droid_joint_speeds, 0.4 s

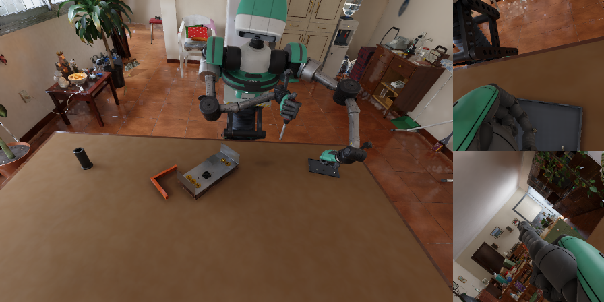R joints 66 3 -78 110 142 93 -22, 491 154 1130, 76 65 8, 64 -76 13, 0, tips 66 94 80, 21 36 68, 5 32 57, -11 29 53, -28 35 67. L joints 88 49 -101 63 -76 105 44, 453 395 800, -6 25 -97, 91 41 5, 0, tips 18 -39 106, 19 -52 108, 7 -43 71, -9 -41 63, -21 -39 57. Torso joints 229. Base. Camera 1157 -175 1515, -74 5 -68, 1 100 7

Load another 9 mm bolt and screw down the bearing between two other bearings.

[0.00, 0.00, 0.00, 0.00, 0.00, 0.00, 0.00, 1.00, 0.000, 0.000, 0.000, 0.000, 0.000, 0.000, 0.000, 0.000, 0.000, 0.000, 0.000, 0.000, 0.000, 0.000, 0.000, -0.04, 0.03, 0.14, -0.08, 0.30, -0.07, 0.60, 1.00, 0.000, 0.000, 0.000, 0.000, 0.000, 0.000, 0.000, 0.000, 0.000, 0.000, 0.000, 0.000, 0.000, 0.000, 0.000, 0.000, 0.000, 0.000, 0.000]
